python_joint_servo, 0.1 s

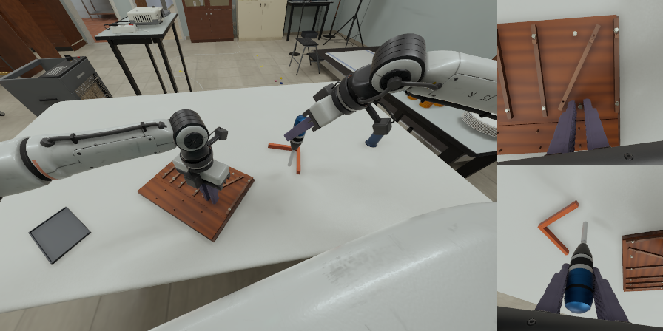R joints 101 81 -92 130 -100 68 -147, 460 -285 182, 51 18 -84, -33 95 0, 37. L joints 86 12 -96 94 86 -84 -143, 418 -5 38, 1 1 -100, -71 -71 -1, 14. Torso joints 289. Base. Head -20 50. Camera 143 -26 494, 60 -22 -77, -34 -94 0
right.servo_j([1.767, 1.412, -1.609, 2.268, -1.749, 1.178, -2.564])
right.gripper.move(0.037)
left.servo_j([1.507, 0.209, -1.674, 1.636, 1.494, -1.462, -2.492])
left.gripper.move(0.014)
torso.move(0.289)
base.move(0.000, 0.000, 0.000)
head.move(-0.348, 0.874)

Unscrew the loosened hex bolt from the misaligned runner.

right.servo_j([1.769, 1.412, -1.608, 2.269, -1.746, 1.181, -2.564])
right.gripper.move(0.027)
left.servo_j([1.506, 0.210, -1.674, 1.637, 1.493, -1.463, -2.489])
left.gripper.move(0.003)
